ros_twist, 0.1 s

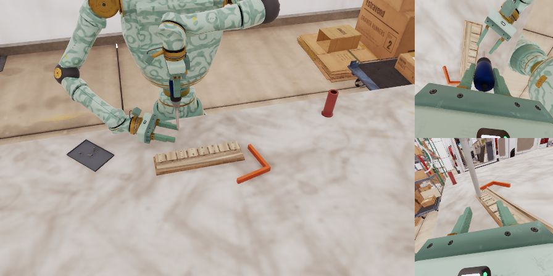R 416 -72 838, 35 92 -15, 93 -36 1, 56. L 419 -53 1030, 0 -2 -100, -100 -1 0, 37. Base. Camera 1365 -165 1711, -71 16 -69, 22 98 0

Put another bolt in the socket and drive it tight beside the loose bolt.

right_twist: {linear: {x: 0.071, y: 0.045, z: -0.022}, angular: {x: -0.67, y: 0.15, z: 0.49}}
right_gripper: {position: 0.056}
left_twist: {linear: {x: 0.046, y: 0.044, z: -0.027}, angular: {x: 0.00, y: 0.00, z: 0.00}}
left_gripper: {position: 0.027}
cmd_vel: {linear: {x: 0.000, y: 0.000}, angular: {z: 0.00}}
